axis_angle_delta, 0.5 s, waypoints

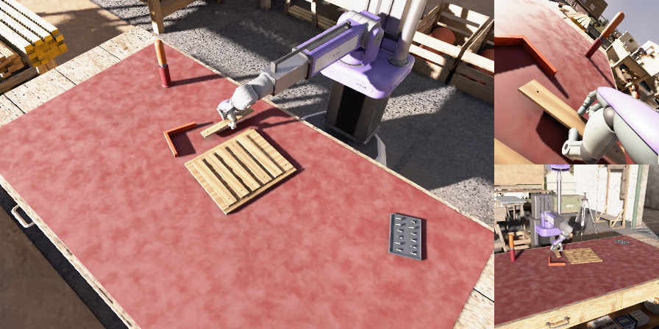R 665 -193 20, 1 3 -100, -23 -97 -3, 9, tips 18 26 104, 17 69 104, 7 33 70, -8 29 64, -17 32 56. Base. Camera 1446 572 1092, -48 -41 -77, -64 77 0

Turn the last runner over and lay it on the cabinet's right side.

position: -0.4 3.6 4.0; rotation: 0.33 0.07 0.94 16.9; gripper: 0.0; thumb: 0.0 0.5 -0.3; index: 0.1 -0.7 -0.2; middle: 0.0 0.0 0.0; ring: 0.0 0.0 -0.1; little: 0.0 0.0 0.1
base: 0.0 0.0 0.0
